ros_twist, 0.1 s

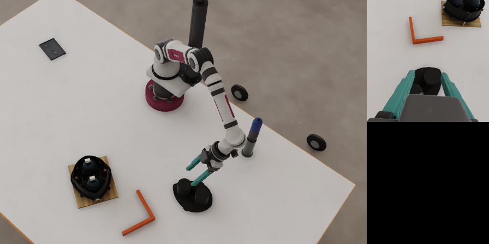R 302 375 159, 45 -31 -84, -58 -82 -1, 52. Camera 989 764 1655, -47 -31 -83, -63 78 6

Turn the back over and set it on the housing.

twist: {linear: {x: 0.000, y: 0.025, z: -0.029}, angular: {x: 0.59, y: 0.53, z: -1.07}}
gripper: {position: 0.050}
